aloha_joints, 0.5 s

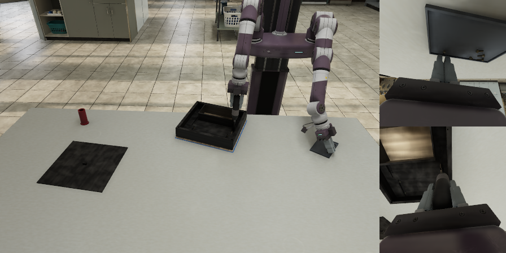R joints 14 29 58 58 1 36 -1, 474 -288 189, 0 0 -100, 23 97 0, 35. L joints -13 87 34 17 -53 39 106, 609 177 30, 34 44 -83, -79 62 0, 5. Torso joints 837. Base. Camera 1685 -453 877, -82 -5 -56, -6 100 0
[-0.226, 1.522, 0.590, 0.300, -0.926, 0.683, 1.858, 0.06, 0.237, 0.502, 1.011, 1.007, 0.010, 0.622, -0.015, 0.37, 0.837, 0.000, 0.000, 0.000]

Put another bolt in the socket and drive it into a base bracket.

[-0.226, 1.596, 0.529, 0.277, -0.919, 0.686, 1.847, 0.08, 0.238, 0.507, 1.011, 1.004, 0.009, 0.620, -0.014, 0.26, 0.837, 0.000, 0.000, 0.000]
